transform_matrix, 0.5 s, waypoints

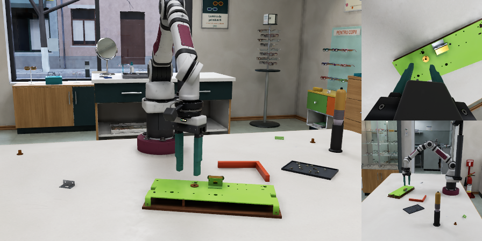R 454 -8 77, -1 0 -100, 78 63 0, 43. Camera 1318 -231 385, -95 22 -20, 23 97 1
matrix: -0.627 0.779 -0.006 0.454 0.779 0.627 0.004 -0.008 0.007 -0.002 -1.000 0.077; gripper: 0.043

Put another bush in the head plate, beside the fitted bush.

matrix: -0.082 0.997 0.013 0.404 0.992 0.080 0.097 -0.161 0.095 0.021 -0.995 0.091
